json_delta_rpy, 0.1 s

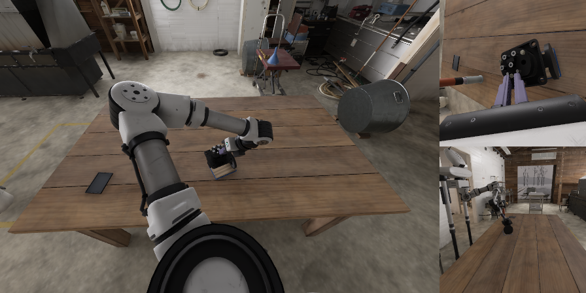R 686 -41 945, 33 52 -78, 36 -84 -41, 8. Base. Camera 249 -4 1469, 67 -3 -75, -5 -100 0

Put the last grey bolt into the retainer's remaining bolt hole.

{"arm": {"position": {"x": -0.1, "y": -0.1, "z": -1.6}, "rotation": {"roll": 1.0, "pitch": -0.5, "yaw": -0.5}, "grip": 0.00}}
